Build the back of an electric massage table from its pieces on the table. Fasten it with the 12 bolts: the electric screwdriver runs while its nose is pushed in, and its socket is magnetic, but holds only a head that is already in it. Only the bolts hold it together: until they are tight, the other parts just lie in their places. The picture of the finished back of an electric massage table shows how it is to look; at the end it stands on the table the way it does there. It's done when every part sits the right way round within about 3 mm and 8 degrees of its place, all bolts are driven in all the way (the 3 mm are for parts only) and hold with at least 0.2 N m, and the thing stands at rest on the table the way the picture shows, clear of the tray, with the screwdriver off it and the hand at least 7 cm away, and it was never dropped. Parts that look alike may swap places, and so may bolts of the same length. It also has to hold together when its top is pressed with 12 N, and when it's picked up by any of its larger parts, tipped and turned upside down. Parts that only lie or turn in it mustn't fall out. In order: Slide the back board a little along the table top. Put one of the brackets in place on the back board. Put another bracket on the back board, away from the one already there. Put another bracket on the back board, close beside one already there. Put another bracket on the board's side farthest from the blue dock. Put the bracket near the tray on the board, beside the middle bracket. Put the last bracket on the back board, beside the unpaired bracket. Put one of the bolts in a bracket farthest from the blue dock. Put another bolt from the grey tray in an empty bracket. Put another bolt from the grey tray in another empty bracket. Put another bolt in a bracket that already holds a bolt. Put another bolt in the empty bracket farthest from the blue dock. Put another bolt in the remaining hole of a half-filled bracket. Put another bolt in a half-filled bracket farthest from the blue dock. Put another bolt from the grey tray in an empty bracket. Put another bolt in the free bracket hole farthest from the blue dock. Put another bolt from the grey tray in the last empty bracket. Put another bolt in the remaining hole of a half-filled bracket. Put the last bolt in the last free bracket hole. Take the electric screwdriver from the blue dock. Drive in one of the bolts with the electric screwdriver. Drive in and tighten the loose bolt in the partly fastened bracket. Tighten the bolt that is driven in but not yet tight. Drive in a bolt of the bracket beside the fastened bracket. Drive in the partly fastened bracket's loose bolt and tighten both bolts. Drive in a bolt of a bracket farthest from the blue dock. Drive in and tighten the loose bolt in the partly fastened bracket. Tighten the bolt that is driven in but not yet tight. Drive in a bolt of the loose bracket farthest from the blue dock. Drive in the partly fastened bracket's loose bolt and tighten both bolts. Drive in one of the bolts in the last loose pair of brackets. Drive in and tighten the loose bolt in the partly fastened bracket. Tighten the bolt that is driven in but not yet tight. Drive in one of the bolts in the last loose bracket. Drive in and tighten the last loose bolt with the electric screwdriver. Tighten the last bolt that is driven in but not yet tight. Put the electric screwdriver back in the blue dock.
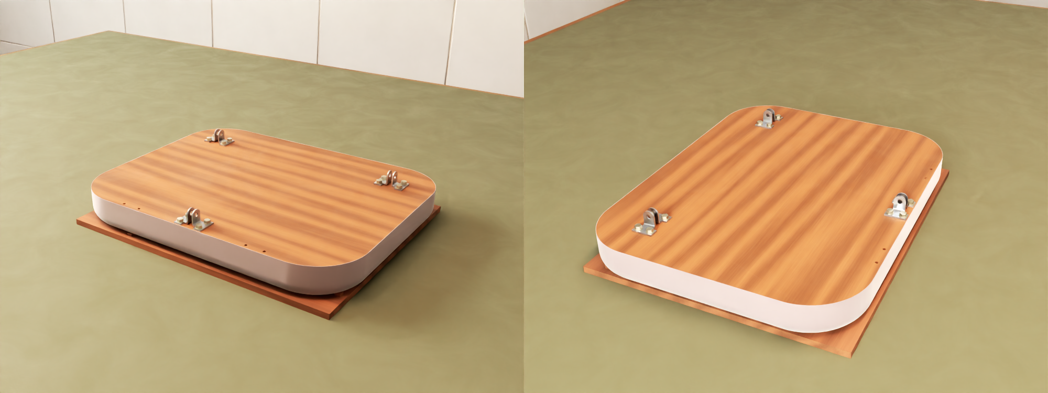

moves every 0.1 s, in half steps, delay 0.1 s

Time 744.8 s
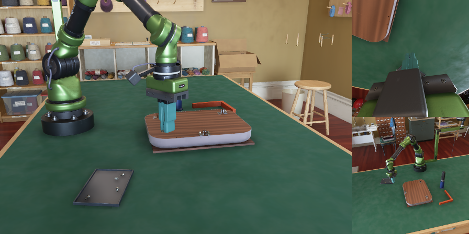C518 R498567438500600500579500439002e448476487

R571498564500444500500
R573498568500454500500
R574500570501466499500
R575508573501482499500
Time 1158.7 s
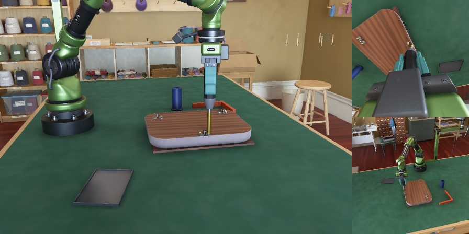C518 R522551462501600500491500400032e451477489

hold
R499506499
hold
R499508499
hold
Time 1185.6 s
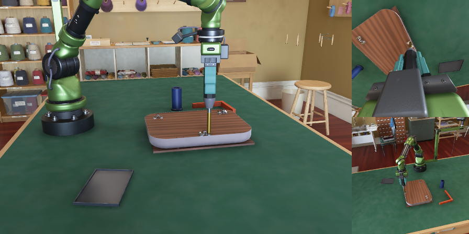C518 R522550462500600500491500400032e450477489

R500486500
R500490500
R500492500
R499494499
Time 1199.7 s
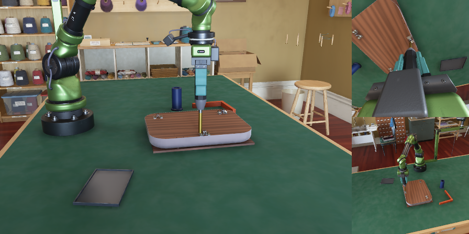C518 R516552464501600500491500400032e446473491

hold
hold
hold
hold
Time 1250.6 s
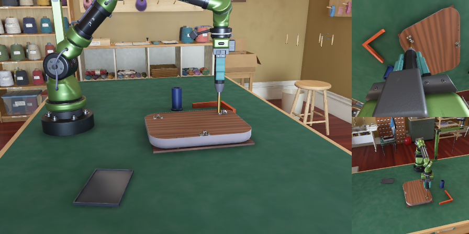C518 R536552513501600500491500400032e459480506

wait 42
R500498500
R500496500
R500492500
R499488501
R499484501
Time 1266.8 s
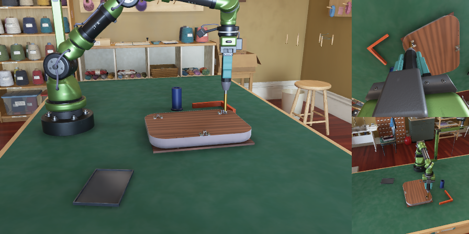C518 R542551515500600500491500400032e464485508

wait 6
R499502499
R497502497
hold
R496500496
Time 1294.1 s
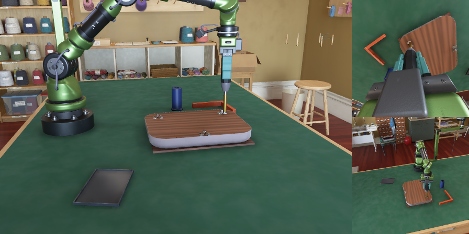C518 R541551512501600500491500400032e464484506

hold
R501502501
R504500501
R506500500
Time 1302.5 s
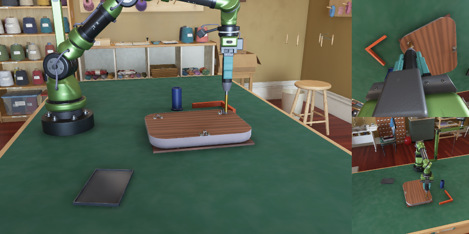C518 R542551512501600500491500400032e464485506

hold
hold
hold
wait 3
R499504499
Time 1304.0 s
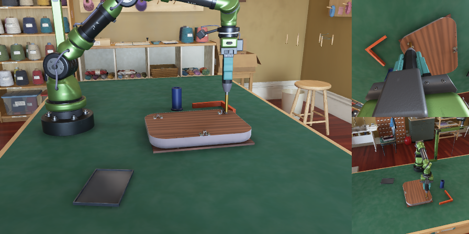C518 R542551512502600500491501400032e464485506

R497502497
R497500497
R499500499
hold
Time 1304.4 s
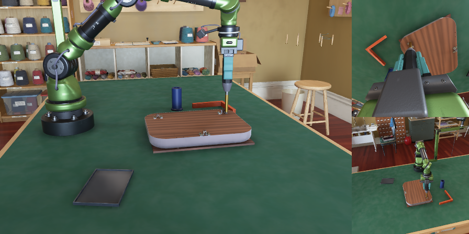C518 R542551512502600501491501400032e464485506

hold
hold
hold
hold
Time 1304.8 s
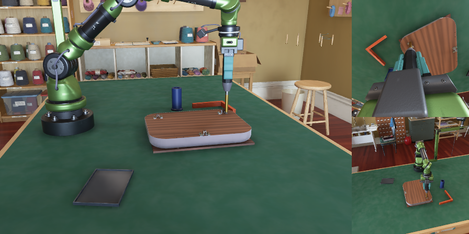C518 R542551512501600501491501400032e464485506

hold
hold
hold
hold
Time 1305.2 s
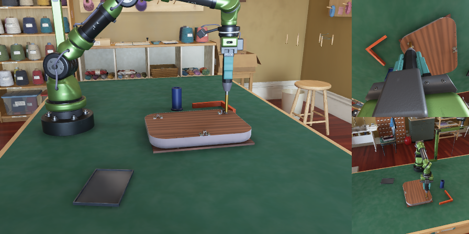C518 R542551512501600501491501400032e464485506

R497500500
hold
R496500499
R497500497
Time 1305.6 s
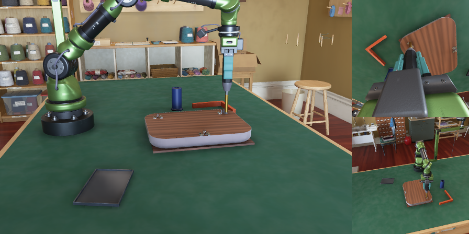C518 R542551512501600500491500400032e464485506

hold
hold
R500500500
R500498500
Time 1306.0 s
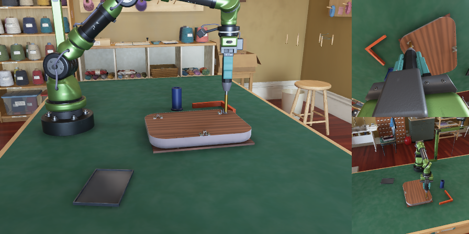C518 R542551512501600500491501400032e464485506

R500496500
hold
R503494500
R506492500
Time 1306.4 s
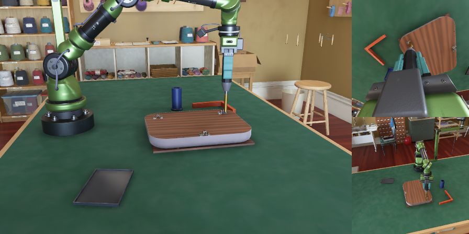C518 R542551511500600500491500400032e465485506

R510492498
R514494496
R517494496
R515498498
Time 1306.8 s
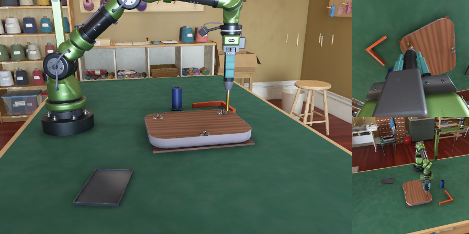C518 R544549511500600500491500400032e467488506

R513498498
R507498498
hold
hold
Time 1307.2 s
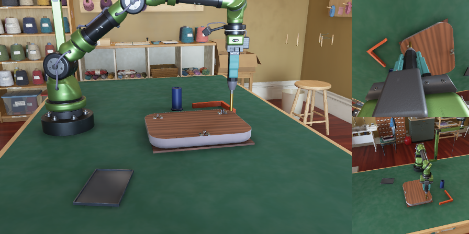C518 R546549511500600500491500400032e468490507

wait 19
R497498500
R492500503
R486500506
R486498506
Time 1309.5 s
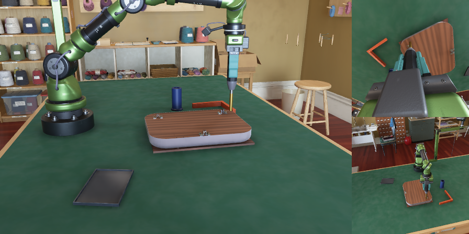C518 R545550511501600500491500400032e467488507

R485498505
R487498502
R490500502
hold
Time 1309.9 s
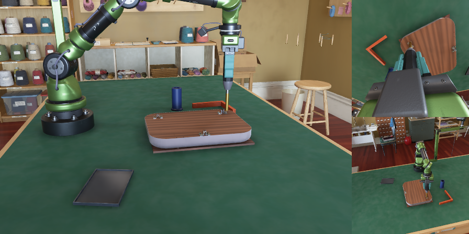C518 R542550512500600500491500400032e465485507

R499498499
hold
R501502499
hold
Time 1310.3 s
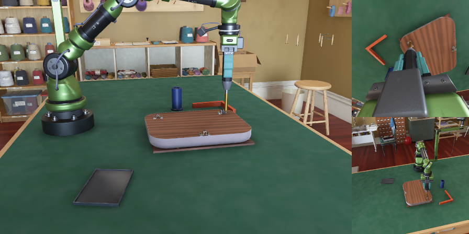C518 R542550512500600500491500400032e465485506

R500502500
hold
R500500500
R500500500
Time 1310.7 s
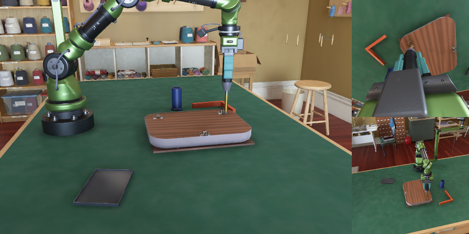C518 R542551512500600500491500400032e465486506

hold
R500500500
hold
R500500500
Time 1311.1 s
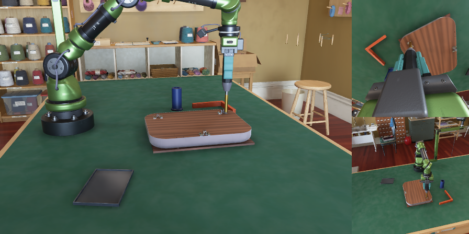C518 R542551512500600500491500400032e465486506

hold
hold
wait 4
R500500500
R500502500
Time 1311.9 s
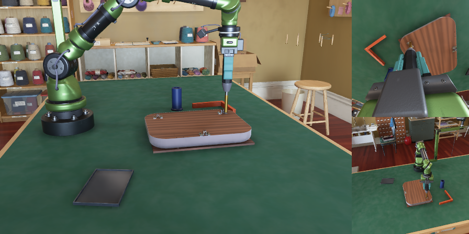C518 R542551512500600500491500400032e465486506

R500504500
R500506500
R501508501
R501510501
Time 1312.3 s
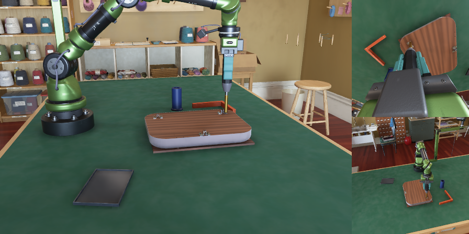C518 R542551512500600500491500400032e465486506

R501510501
hold
hold
R503508500
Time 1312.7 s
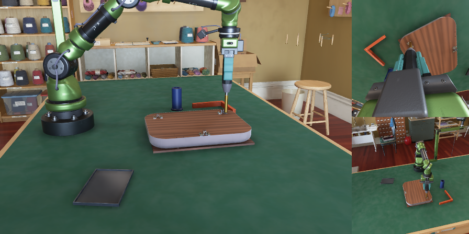C518 R542552512500600500491500400032e465486507

hold
hold
hold
hold
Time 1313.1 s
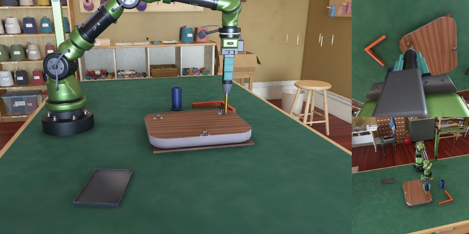C518 R542552512500600500491500400032e465486506

R501508501
hold
R500508500
hold
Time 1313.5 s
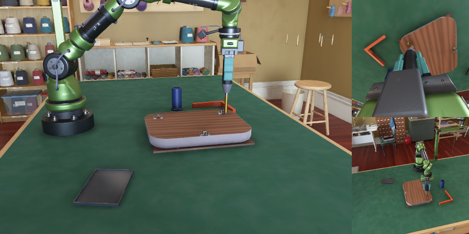C518 R542552512500600500491500400032e465486507

R500508500
R500508500
hold
hold
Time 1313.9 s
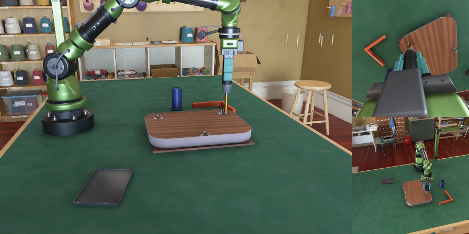C518 R542552512500600500491500400032e465486506

R500508500
hold
hold
hold
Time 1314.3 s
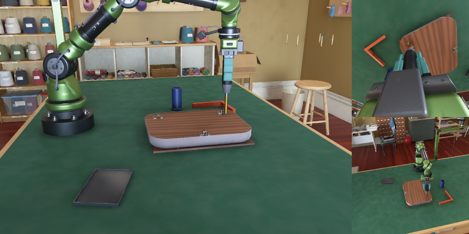C518 R542552512500600500491500400032e465486506

hold
hold
hold
hold
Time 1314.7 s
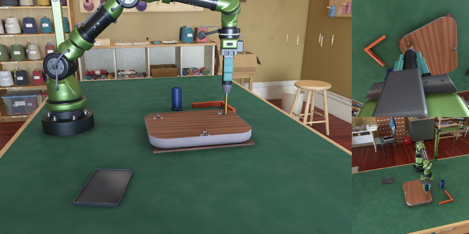C518 R542552512500600500491500400032e465486506

hold
hold
R500508500
hold
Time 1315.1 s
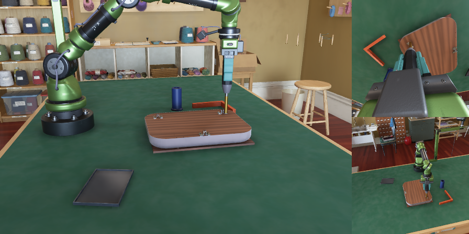C518 R542552512500600500491500400032e465486506

hold
hold
hold
hold
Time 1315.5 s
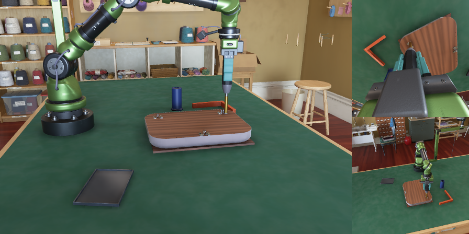C518 R542552512500600500491500400032e465486506

hold
hold
R500504500
R500500500
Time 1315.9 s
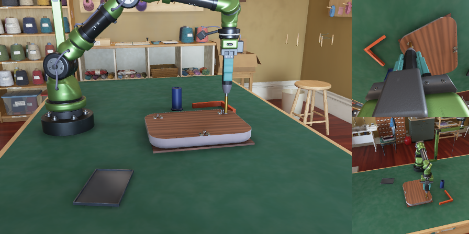C518 R542552512500600500491500400032e465486506

R500498500
R500498500
hold
hold
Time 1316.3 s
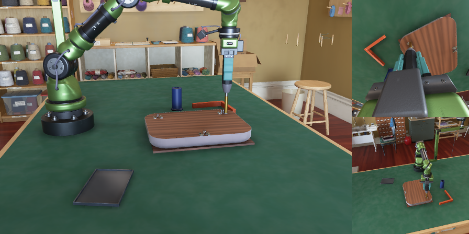C518 R542552512500600500491500400032e465486506

hold
hold
hold
hold
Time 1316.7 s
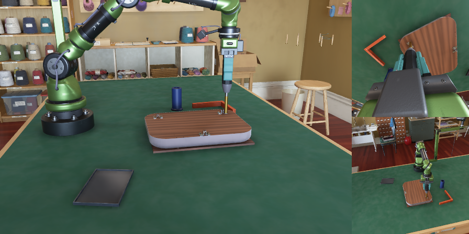C518 R542552512500600500491500400032e465486506

hold
hold
hold
R500496500
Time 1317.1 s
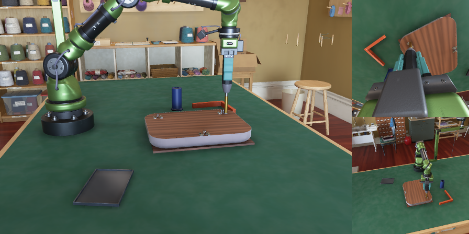C518 R542552512500600500491500400032e465486506

R500494500
R501488499
R501484499
R500488500
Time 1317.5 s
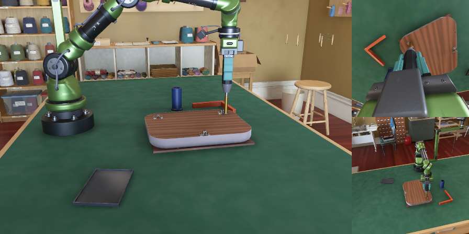C518 R542551512500600500491500400032e465486506

R499496504
R498498509
R498498514
R499498513
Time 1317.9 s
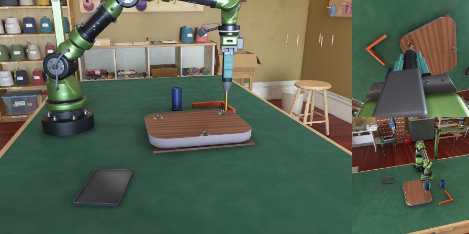C518 R542550513500600500491500400032e464485507

R499498510
hold
R499500501
hold
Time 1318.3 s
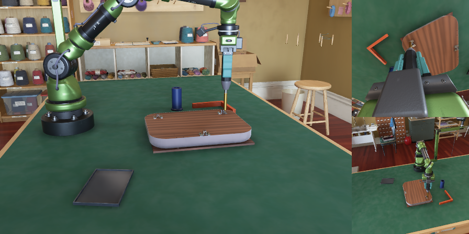C518 R542550514500600500491500400032e464485508

R497500500
R499502501
hold
R500502500
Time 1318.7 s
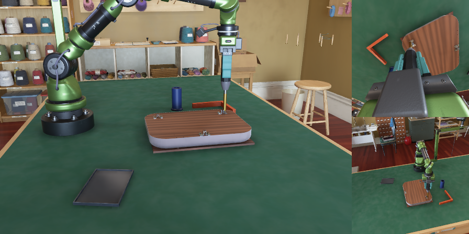C518 R541551515500600500491500400032e464485508

R500502500
R500504500
R501506501
R503506500
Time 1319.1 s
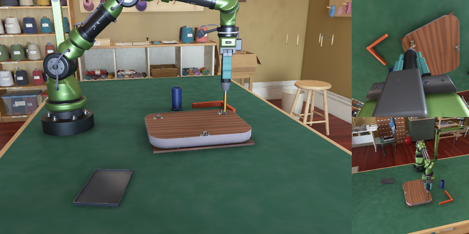C518 R541551515500600500491500400032e464485508

R500506500
R500508500
R499510499
hold
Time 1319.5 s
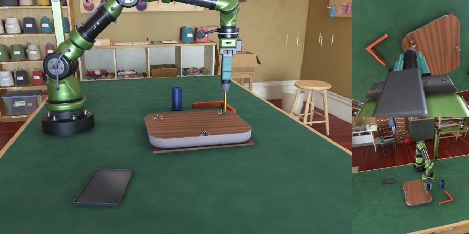C518 R542552515500600500491500400032e464485508

R500508500
R500508500
R500510500
hold
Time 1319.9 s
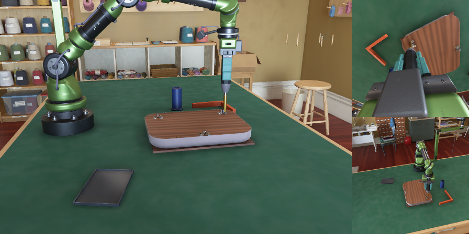C518 R541552515500600500491500400032e464485508

hold
hold
hold
hold
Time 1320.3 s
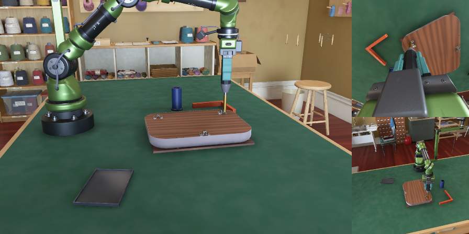C518 R542553515500600500491500400032e464485507

hold
hold
hold
hold
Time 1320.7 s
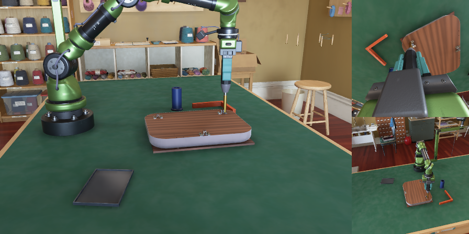C518 R542553515500600500491500400032e464485508

hold
R500504500
R501500499
R501500499
R501500499
hold
